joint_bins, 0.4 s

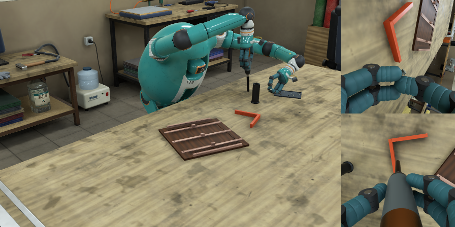R joints 132 54 -70 81 -71 101 -42, 548 -85 284, 3 11 -99, 22 -97 -10, 21, tips 0 -20 145, 12 17 146, -12 19 146. L joints 83 62 -48 79 -47 72 -76, 561 107 110, -15 -85 -50, -8 -50 86, 0, tips 0 5 129, 12 -5 130, -12 -4 130. Torso joints 361. Base. Camera 1552 -1543 813, -66 63 -41, 69 72 -1

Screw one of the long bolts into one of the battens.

125 147 131 148 132 134 130 12 128 128 128 128 128 128 128 128 128 146 160 105 141 113 138 218 0 128 128 128 128 128 128 128 128 128 128 128 128 128
